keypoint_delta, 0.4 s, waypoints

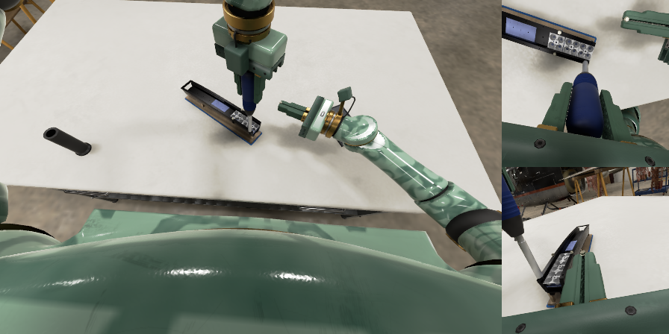R 92 380 332, -87 7 48, 48 0 87, 2. L -3 278 282, 0 100 0, 83 0 -56, 32. Base. Camera 489, 0 93 36, 100 0 0

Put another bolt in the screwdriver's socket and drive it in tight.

R500500501502500503498500495 L500504500473501519526501483
